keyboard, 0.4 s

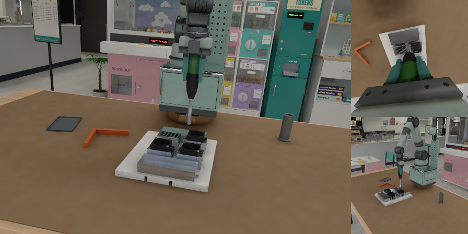R 67 173 884, 0 100 0, 98 0 -21, 37. Camera 428, 2 33 94, 100 -7 0

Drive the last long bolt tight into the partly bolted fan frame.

> a56 r12 s4 x36
